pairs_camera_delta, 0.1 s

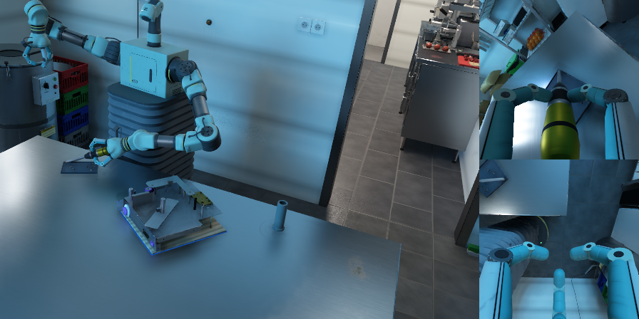R -892 -423 2086, -11 88 46, -65 -41 64, 36, tips 0 -26 133, 23 13 133, -22 13 133. L -623 -24 1985, -93 24 27, 22 -19 96, 28, tips 0 22 132, 18 -9 132, -21 -11 132. Base. Camera 1025, 11 -88 -46

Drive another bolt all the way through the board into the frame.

R: position x=+0 y=+0 z=+0 grip=+1 thumb thumb_x=+0 thumb_y=+0 thumb_z=+0 index index_x=+1 index_y=+0 index_z=+0 middle middle_x=+0 middle_y=+0 middle_z=+0 | L: position x=+7 y=-1 z=-1 rotation rx=+0.0 ry=+0.0 rz=+0.0 grip=-15 thumb thumb_x=+0 thumb_y=-15 thumb_z=-10 index index_x=-22 index_y=+12 index_z=-18 middle middle_x=+24 middle_y=+11 middle_z=-19 | base forward=+0 left=+0 turn_left=+0.0
